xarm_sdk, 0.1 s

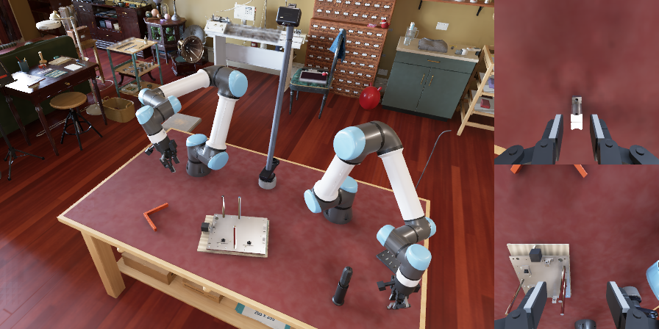R 395 -325 302, -12 32 -94, -94 -34 0, 62. L 484 733 55, 0 0 -100, -91 -42 0, 29. Camera 1371 488 1252, -72 -33 -61, -42 91 2
right.set_servo_cartesian([394.7, -325.2, 301.8, 179.9, 19.9, -70.1])
right.set_gripper_position(619)
left.set_servo_cartesian([483.9, 733.2, 55.5, -179.7, 0.1, -64.9])
left.set_gripper_position(286)

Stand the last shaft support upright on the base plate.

left.set_servo_cartesian([483.3, 733.1, 43.9, -179.6, 0.1, -64.9])
